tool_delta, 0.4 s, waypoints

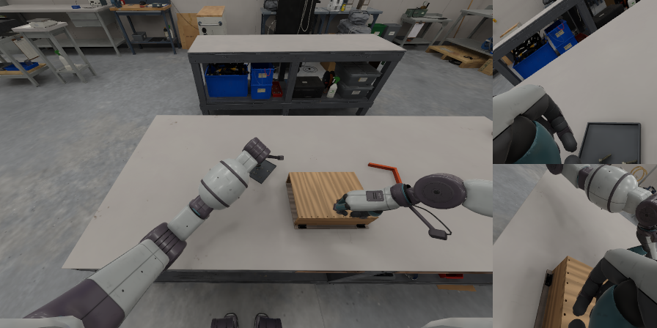R 368 573 244, 6 99 10, -95 3 30, 0, tips 24 44 133, 27 73 136, 8 54 93. L 60 661 557, 0 100 4, -1 4 -100, 0, tips 24 -44 133, 27 -73 136, 8 -55 93. Base. Head 0 50. Camera 708, 0 77 64, 100 0 0

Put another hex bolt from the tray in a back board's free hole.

R488469506501507558500t500500500i500500500m500500500 L500500500500500500501t500500500i500500500m500500500
